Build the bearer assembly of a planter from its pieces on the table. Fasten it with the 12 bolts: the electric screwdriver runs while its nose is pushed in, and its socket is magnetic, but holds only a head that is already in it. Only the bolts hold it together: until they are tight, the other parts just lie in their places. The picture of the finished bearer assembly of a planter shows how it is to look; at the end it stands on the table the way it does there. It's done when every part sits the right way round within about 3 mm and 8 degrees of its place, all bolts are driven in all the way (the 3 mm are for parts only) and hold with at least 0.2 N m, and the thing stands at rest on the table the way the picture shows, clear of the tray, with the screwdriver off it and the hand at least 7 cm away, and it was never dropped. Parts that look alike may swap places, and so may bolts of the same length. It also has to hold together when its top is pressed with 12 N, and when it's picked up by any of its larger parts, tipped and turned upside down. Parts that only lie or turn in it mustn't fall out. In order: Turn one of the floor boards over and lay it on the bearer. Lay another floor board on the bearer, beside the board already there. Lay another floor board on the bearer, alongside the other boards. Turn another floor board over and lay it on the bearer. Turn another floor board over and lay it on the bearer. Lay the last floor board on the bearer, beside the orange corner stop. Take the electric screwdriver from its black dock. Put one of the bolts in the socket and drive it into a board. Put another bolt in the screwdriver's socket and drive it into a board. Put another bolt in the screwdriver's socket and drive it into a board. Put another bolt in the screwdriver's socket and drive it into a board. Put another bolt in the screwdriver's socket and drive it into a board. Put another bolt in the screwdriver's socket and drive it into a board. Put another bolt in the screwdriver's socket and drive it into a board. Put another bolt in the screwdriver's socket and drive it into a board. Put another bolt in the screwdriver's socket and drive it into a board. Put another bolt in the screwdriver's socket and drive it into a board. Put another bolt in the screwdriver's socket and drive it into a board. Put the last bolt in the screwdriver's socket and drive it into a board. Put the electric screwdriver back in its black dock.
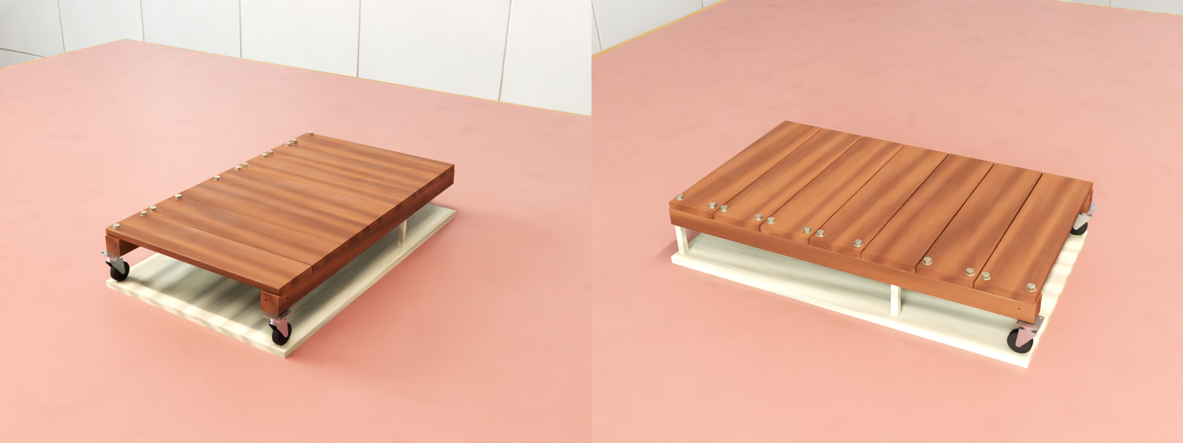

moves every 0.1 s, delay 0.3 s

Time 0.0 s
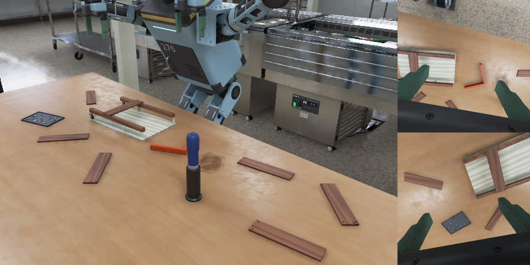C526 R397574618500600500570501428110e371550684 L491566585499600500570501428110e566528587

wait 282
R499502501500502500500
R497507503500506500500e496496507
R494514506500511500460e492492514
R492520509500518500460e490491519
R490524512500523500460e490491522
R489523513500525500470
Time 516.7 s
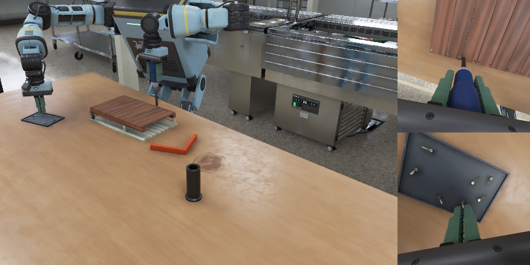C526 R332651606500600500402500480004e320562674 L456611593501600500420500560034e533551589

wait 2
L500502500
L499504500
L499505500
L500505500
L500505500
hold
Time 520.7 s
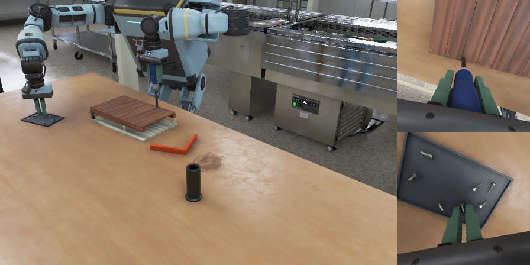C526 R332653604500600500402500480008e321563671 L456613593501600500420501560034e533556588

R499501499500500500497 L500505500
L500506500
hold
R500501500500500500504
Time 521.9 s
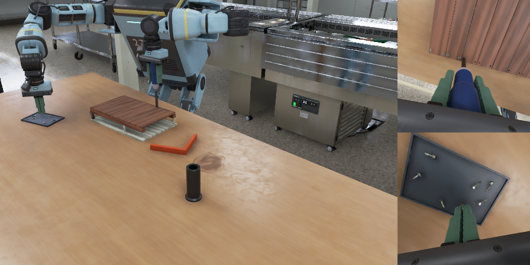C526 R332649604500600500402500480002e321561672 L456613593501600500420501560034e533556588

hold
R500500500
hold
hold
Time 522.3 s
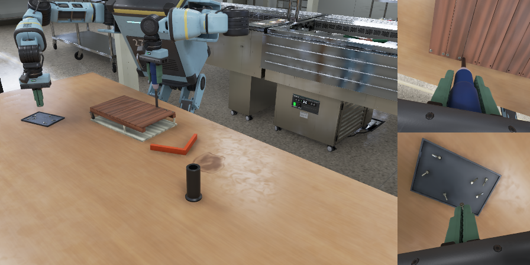C526 R332642604500600500402500480002e320558674 L456613593501600500420501560034e533556588

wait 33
R500499499 L499504500
R499494499 L498499500500501498500
R503491500500497498500 L495495501499501496500
R514493502501491491500 L491497502499500491500
R524497503501486486500 L487499502498500487500
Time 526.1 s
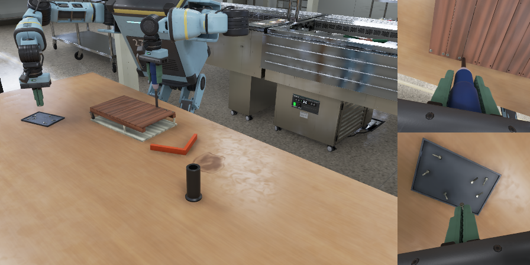C526 R332641604500600500402500480002e320557674 L456613593501600500420501560034e532556588

R529499504501483483500 L484500502498500484500
R531499504500483482500 L483501502498500483500
R531499503498484482500 L483502502498500484500e449491498
R531498503496484482500 L484502501498500485500e454488502
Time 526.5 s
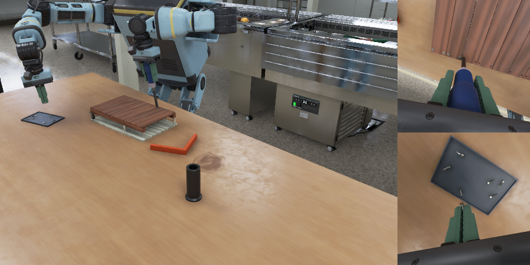C526 R340639605515599502407515465002e319558675 L451612593517598498422515561034e521553586

R531496502494484482500 L487503501498501488500e462489504
R531497503494485482500 L492503501498500492500e474493504
R531493500493487481500 L496497500499500496500e487490504
R531495501492488481500 L499494500500500500500e497488504
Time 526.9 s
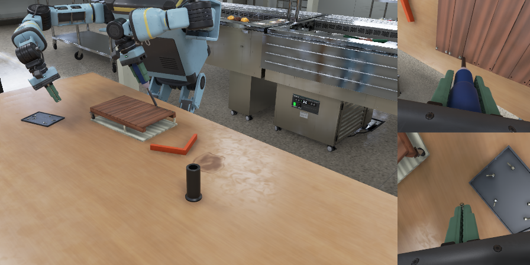C526 R353638606540592505426535443002e319564675 L444614594541591495428535560034e499549585

R530494501490488482500 L499488501501500504500e507485504
R530491499489489482500e501516502 L498480502501500506500
R530491499488491481500 L494472503500500505500
R529492498487492481500 L486468503500500505500
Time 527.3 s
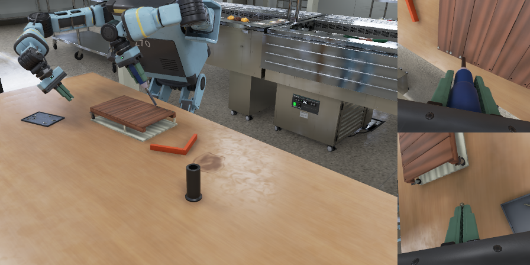C526 R367636606563578506451545425002e318572676 L443613594544590494430539560034e492545586

R528494499487494482500 L477471504501500508500
R527491497486496483500 L470473506502500512500
R527490495485497484500 L466475506502500514500
R526490493485498484500 L465477506502500514500
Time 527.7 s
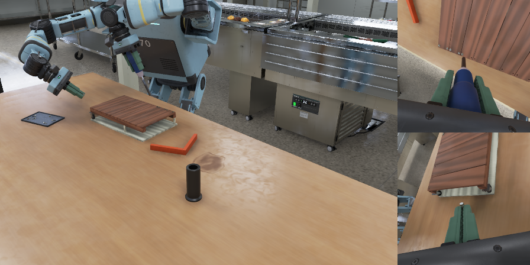C526 R380632605581559503475539412002e319580677 L438600595536593495426532560034e495538588

R525491493485500485500e505520503 L464478506502500514500
R524491494484502486500 L464480506502500514500
R525491493484503487500 L466483505501500512500
R525493493486504489500 L471489504501500508500
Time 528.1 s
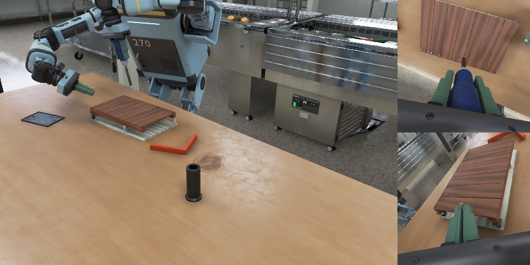C526 R391628603593537495486523404002e320590679 L423590598516599498422514561034e492535590

R524497494490503493500 L482497502501500504500
R520500495494503496500 L491504501500500502500
R516501497 L497506500
R510502500 L500505499
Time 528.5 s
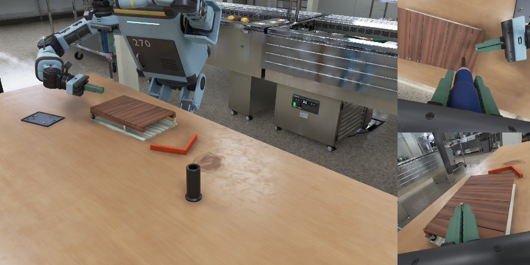C526 R402624600597519485484503401002e323600680 L410584600501600500421501561034e486534591

R504502500 L500504500
L500504500
L500503500
L500502500
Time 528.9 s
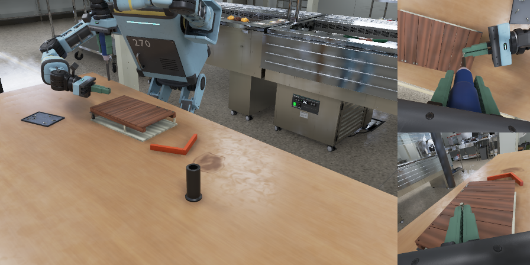C526 R408625599597516482482500402002e326603679 L408587600500600500421500561034e485535591

hold
hold
hold
hold
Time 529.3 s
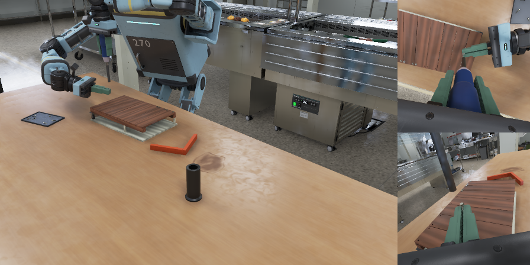C526 R408625599597516482482500402002e326603679 L408588600500600500421500561034e485536591

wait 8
L500501499e500497501
L499506497
L499510496
L500512497
L500510499
L500507500
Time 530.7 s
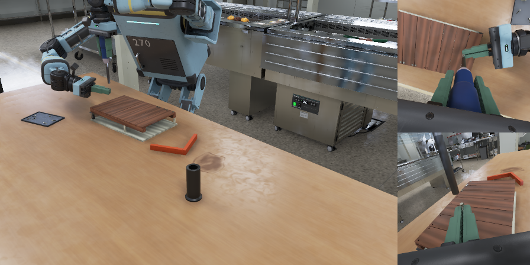C526 R408625599597516482482500402002e326603679 L408590599500600500421500561034e485536591

L500505500
L500505500
L500506500
R500497500 L500506500
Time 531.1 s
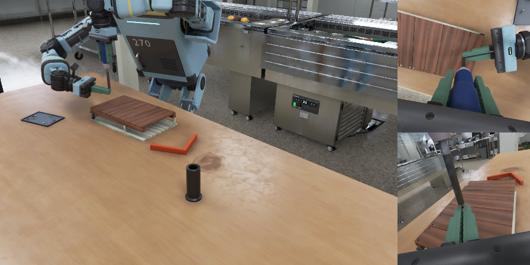C526 R408625599597516482482500402002e326603679 L408594599500600500421500561034e485538590

L500505500
hold
L501503500
L501498500
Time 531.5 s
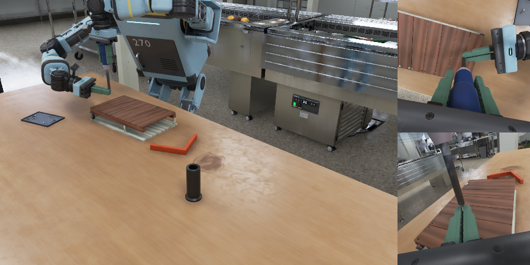C526 R408626599597517482482500402002e326603679 L408595599500600500421500561034e485539590

L501496500
L500498500
R500500500500500499500
hold
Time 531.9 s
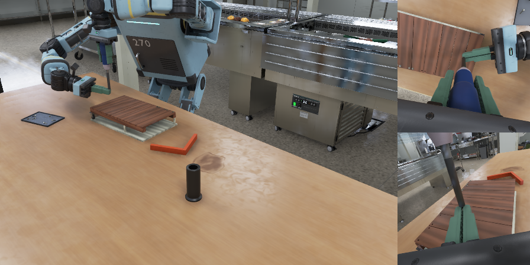C526 R408625599597516482482500402002e326603679 L408595598500600500421500561034e485539590

hold
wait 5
R500501500500500500514 L500499500
R500501500500500500511
L500498499
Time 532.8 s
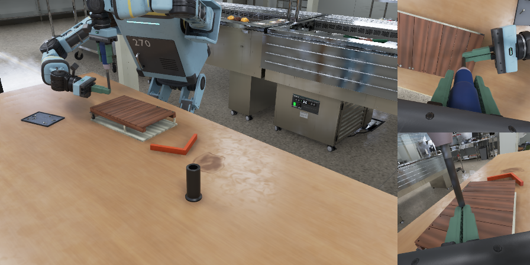C526 R408625599597515482482500402001e326603679 L408595598500600500421500561034e485539590

hold
hold
hold
R496499501 L502497500
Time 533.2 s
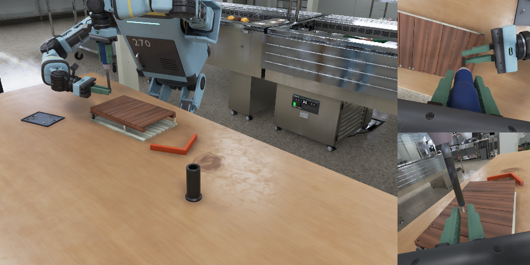C526 R408625599597515482482500402012e326604679 L408595598500600500421500561034e485539590

R488496502 L506491500
R478498503498498504500 L516489500
R467506503494495513500 L531494500
R461513503491493520500e487474499 L542500499
R458516500490492524500 L545504498
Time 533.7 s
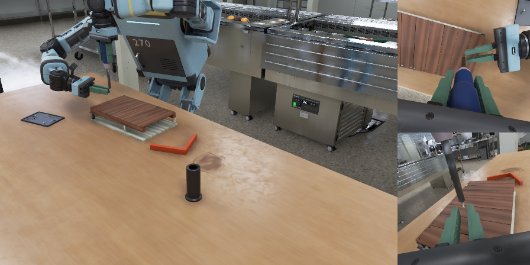C526 R406625599597515482482500402012e325603680 L409593598500600500421500561034e486538590

R457517499490491526500 L545507498e542502499
R454516499491490527500 L545508499500500499500
R452516500492489527500 L544509501
R452515500493490527500 L541510501
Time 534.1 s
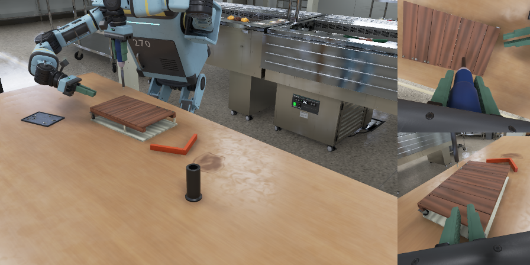C526 R390629600591539488493485401012e321594680 L425593598500600500421500561034e502539588

R451513498494490527500 L531510501
R449510496495490526500 L518510502
R448508496497491526500 L507508501
R447507498498491526500e501479494 L501504500
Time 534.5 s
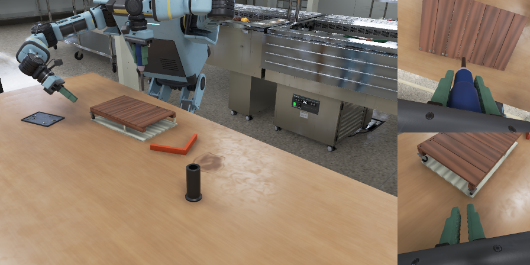C526 R369636600570571494517475405012e318584679 L444597597500600499421500561034e521541588

R447505499499491526500
R447503500500492526500
R451505500501493524500 L501501500
R461508500501495519500 L501503500
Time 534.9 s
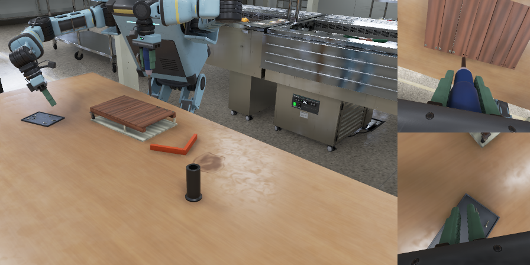C526 R346640599538592497539481410012e318576677 L449600598501600500421501561034e526544589

R475513500501497513500 L501505501
R489514500500499507500 L501505501
R498512501 L501504500
L500502500
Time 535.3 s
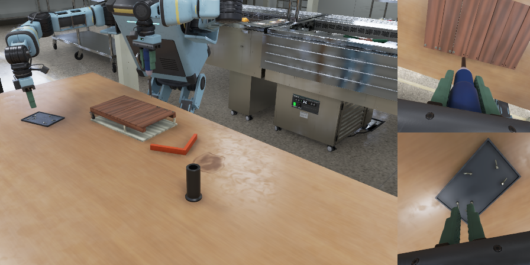C526 R325642599505600501552498415012e319571674 L449601598501600500421501561034e526544589

R501502500 L500501500
hold
hold
hold
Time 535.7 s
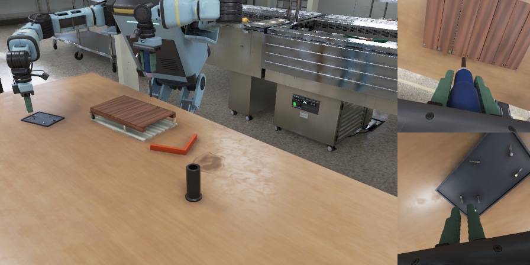C526 R322646599499600501553501415012e320573674 L450603598501600500421501561034e526545589

hold
hold
hold
hold
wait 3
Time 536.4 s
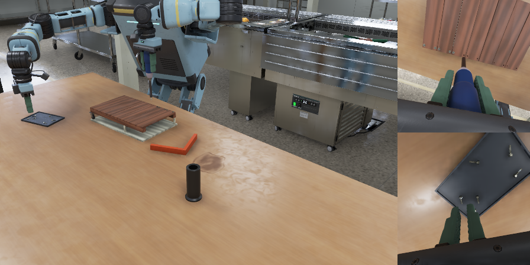C526 R323646599499600501553501415012e320573674 L450604598501600500421501561034e526545589

hold
hold
hold
hold
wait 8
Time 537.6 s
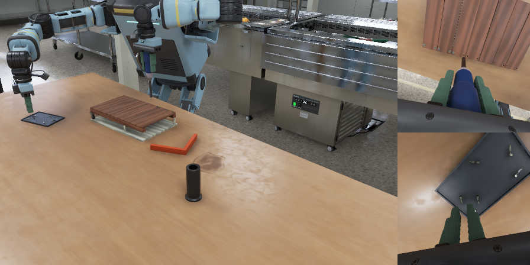C526 R323646599499600501553501415012e320573674 L450603598501600500421501561034e526545589

hold
hold
hold
hold
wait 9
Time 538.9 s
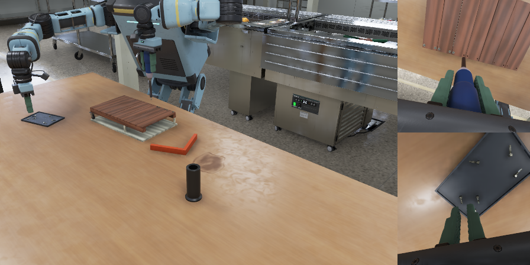C526 R323646599499600501553501415012e320573674 L450603598501600500421501561034e526545589

hold
hold
hold
hold
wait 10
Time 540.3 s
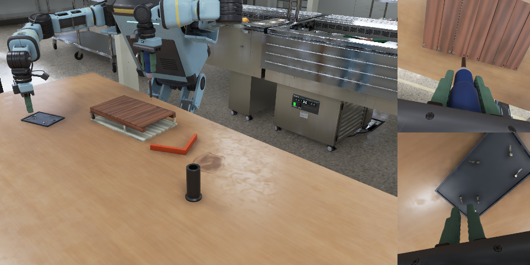C526 R323646599499600501553501415012e320573674 L450603598501600500421501561034e526545589

hold
hold
hold
hold
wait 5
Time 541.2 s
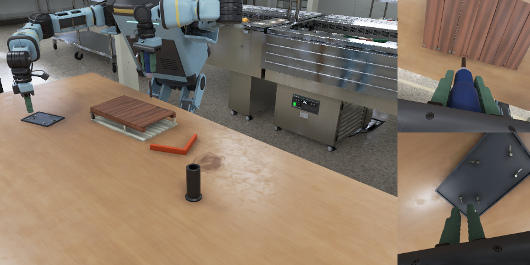C526 R323646599499600501553501415012e320573674 L450603598501600500421501561034e526545589

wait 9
R500500500500500500494
R500503500 L500502500
R501506500500501500500 L499504499
R501508501500502499500 L499507500
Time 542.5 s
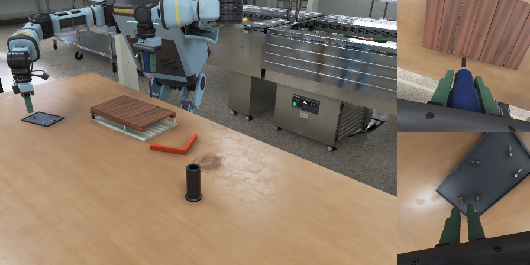C526 R323646599499600501553501415012e320573674 L450603598501600500421501561034e526545589

R500509502500503499500 L500508500
R500508502500503500500 L500507500
R500505502 L500503500
L500501501
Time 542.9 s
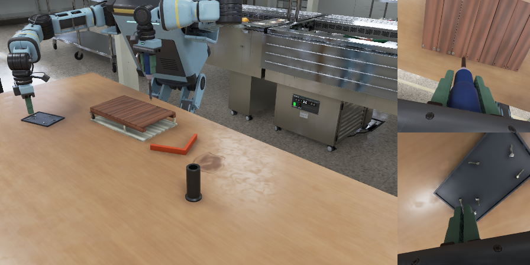C526 R323649599500600501552501415003e320574674 L449606598501600500421501561034e526546588

hold
hold
hold
hold
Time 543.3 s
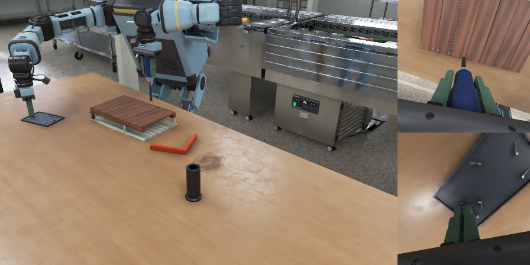C526 R323651600500600501550501413003e320575674 L450608598501600500421501561034e526547588

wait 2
L500500500
L500502500
L500504500
L500505500
